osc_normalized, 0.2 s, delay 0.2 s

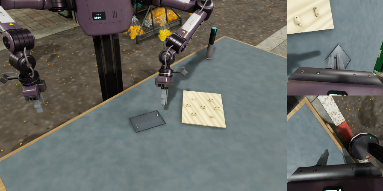R 504 -331 156, 0 0 -100, -100 0 0, 44. L 514 198 71, 52 -20 -83, 64 -55 53, 6. Base. Camera 1271 -79 772, -75 18 -64, 24 97 -1

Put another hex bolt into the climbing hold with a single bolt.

[0.000, 0.000, 0.000, 0.000, 0.000, 0.000, 0.20, -0.015, 0.169, 0.004, -0.168, 0.189, 0.211, 0.93, 0.000, 0.000, 0.000]
